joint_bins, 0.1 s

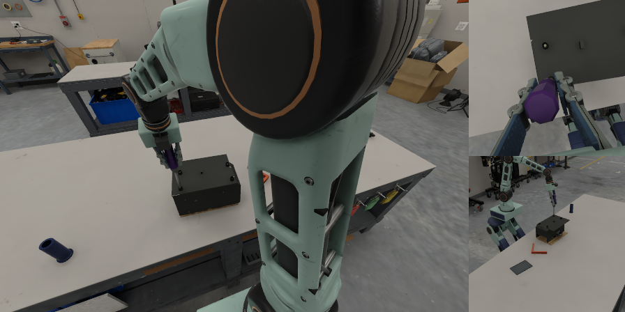R joints -19 7 4 107 -8 52 28, 484 164 295, 27 0 -96, 0 -100 0, 28. Torso joints 305. Base. Camera 0 108 691, 72 -25 -65, -32 -95 0

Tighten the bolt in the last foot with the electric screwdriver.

128 128 128 128 128 128 128 1 128 128 128 128
